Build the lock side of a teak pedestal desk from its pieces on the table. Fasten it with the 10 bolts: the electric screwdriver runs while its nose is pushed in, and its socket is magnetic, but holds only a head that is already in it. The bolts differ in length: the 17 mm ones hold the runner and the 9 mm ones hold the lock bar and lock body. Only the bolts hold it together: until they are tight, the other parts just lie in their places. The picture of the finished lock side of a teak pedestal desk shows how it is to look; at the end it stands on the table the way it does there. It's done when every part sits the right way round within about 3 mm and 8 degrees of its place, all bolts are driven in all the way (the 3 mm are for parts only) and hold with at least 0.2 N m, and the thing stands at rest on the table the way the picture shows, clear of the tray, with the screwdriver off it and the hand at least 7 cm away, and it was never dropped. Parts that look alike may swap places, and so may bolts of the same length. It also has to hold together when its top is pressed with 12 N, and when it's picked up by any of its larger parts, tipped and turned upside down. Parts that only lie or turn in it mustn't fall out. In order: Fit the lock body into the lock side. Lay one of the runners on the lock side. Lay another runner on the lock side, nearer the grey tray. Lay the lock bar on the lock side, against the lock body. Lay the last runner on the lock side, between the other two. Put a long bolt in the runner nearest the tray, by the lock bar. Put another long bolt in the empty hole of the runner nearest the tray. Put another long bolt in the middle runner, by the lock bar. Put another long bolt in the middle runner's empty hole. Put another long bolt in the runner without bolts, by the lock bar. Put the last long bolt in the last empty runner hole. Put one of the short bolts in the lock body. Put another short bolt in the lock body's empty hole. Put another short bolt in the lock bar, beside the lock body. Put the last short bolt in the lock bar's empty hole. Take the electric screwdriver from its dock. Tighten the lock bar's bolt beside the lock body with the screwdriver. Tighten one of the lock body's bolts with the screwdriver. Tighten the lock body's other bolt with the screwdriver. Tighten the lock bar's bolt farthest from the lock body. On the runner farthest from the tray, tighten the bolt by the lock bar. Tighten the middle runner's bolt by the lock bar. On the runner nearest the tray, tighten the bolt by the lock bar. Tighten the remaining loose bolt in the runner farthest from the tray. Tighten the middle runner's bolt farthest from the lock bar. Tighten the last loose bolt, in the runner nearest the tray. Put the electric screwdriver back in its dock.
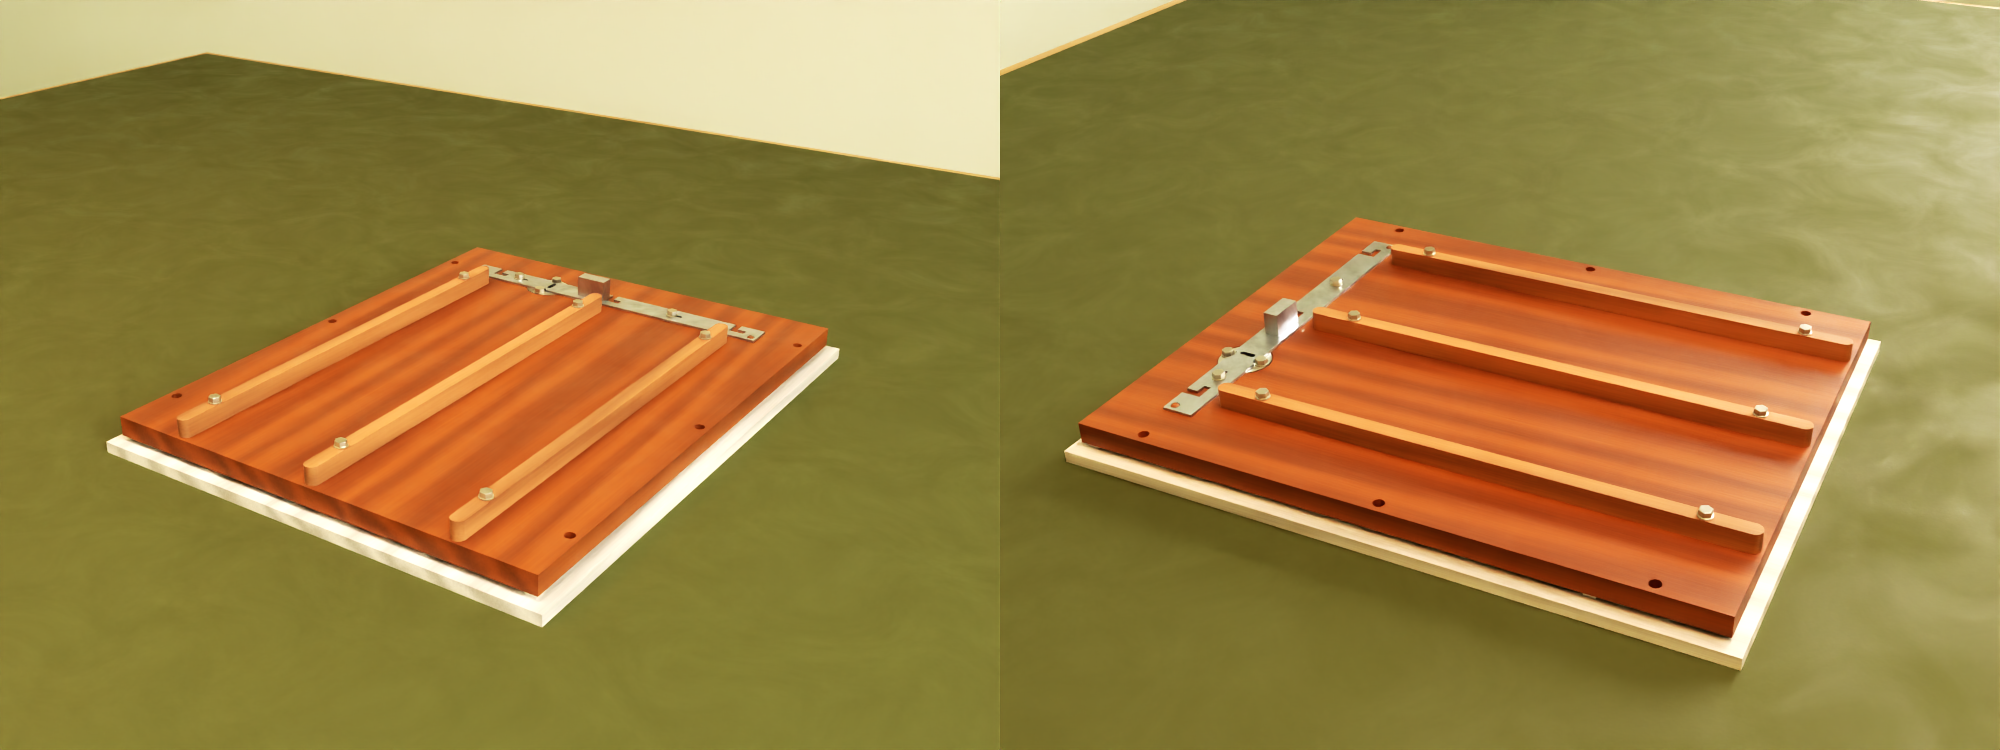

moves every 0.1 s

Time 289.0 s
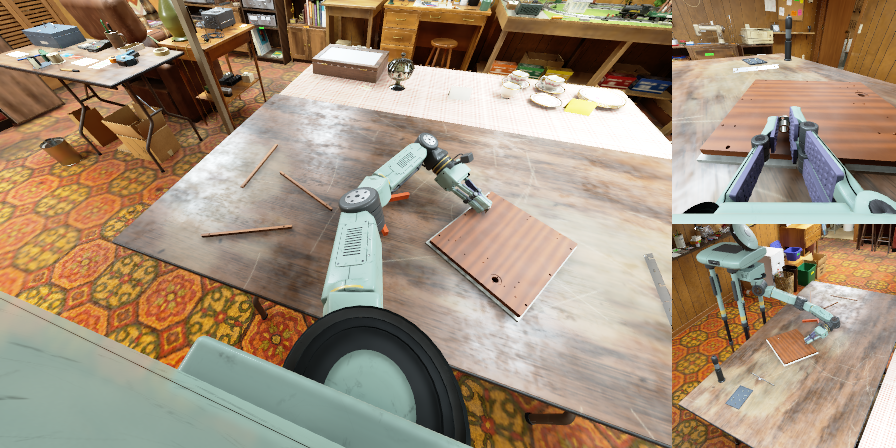C553 R608621365564526428425500434014e515600336 E519553

R500500501500500500504
hold
hold
hold
R499500500
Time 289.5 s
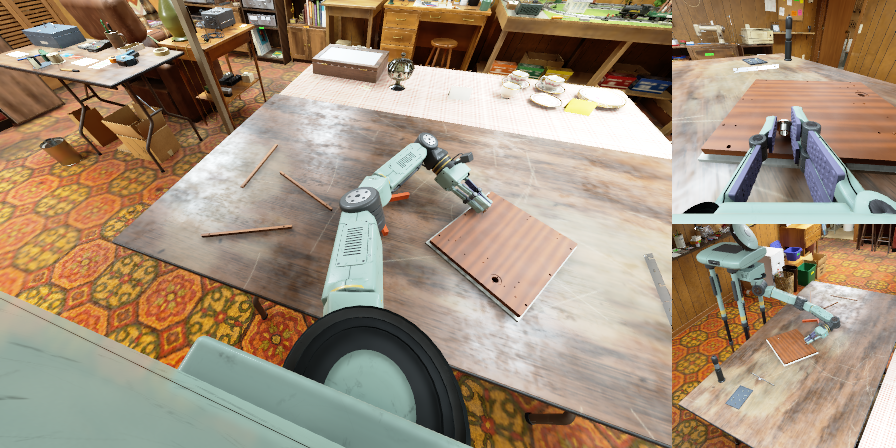C553 R608621365564526428425500434018e515599336 E519553

R498500502
R497500503
R496499503
R496499503
R497500504
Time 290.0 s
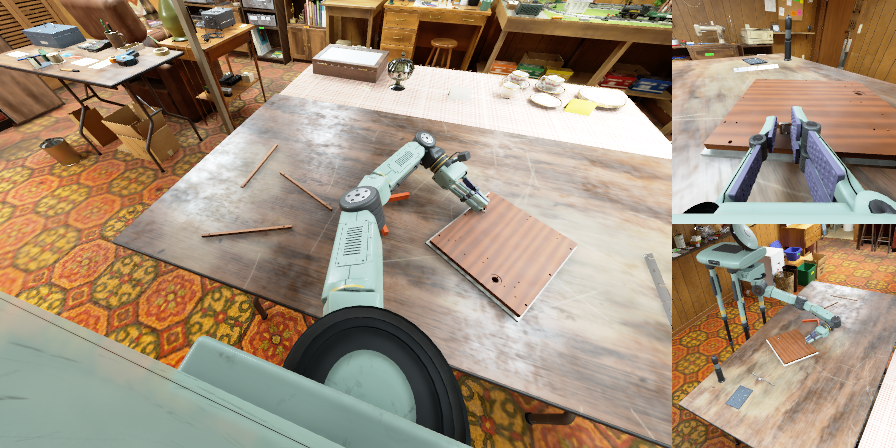C553 R606621366564526428425500434018e515599336 E519553

hold
R500500501
hold
hold
hold
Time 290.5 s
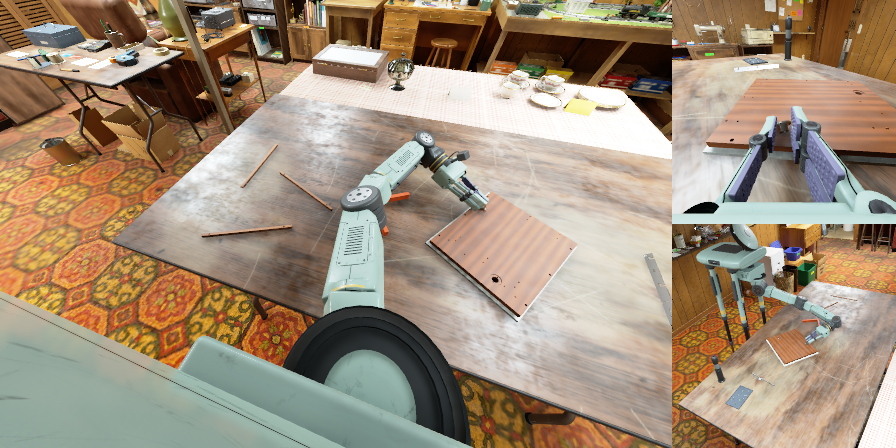C553 R606621367564526428425500434018e516599336 E519553

hold
hold
hold
R500499500500500500516
R500496500
R500492500
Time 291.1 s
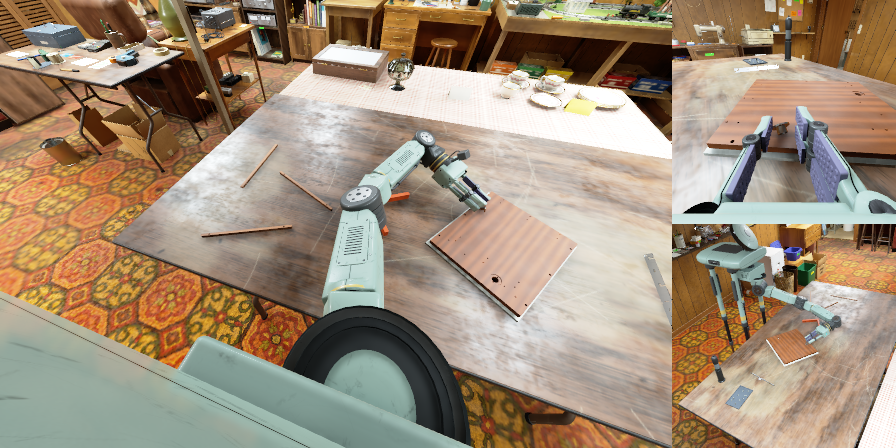C553 R606620367564526428425500434034e516598336 E519553

R500489500503500503500
R501487499508500506500
R502489499514500512500
R502493498519500517500
R502495497523500520500
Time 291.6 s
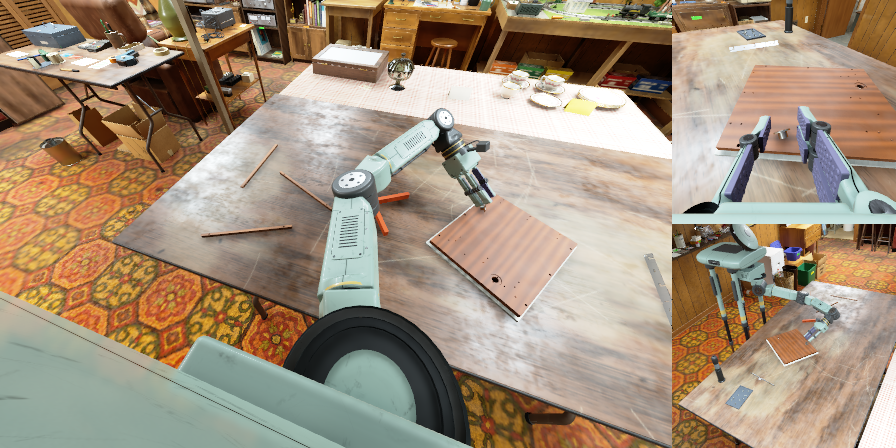C553 R607615366556554437425500434034e511589339 E519553

R503497496524500521500
R504498496525500522500
R505499495525500521500
R505499494526500521500
R505499494525500521500
